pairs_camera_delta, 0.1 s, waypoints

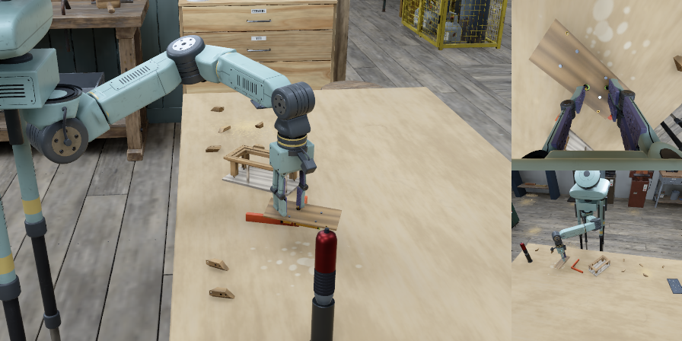R 78 71 1453, 0 87 48, -89 22 -39, 39. Base. Camera 760, 0 -91 -41

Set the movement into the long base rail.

position x=-22 y=-25 z=+38 rotation rx=+0.0 ry=+0.3 rz=+0.4 grip=-9 | base forward=+0 left=+0 turn_left=+0.0
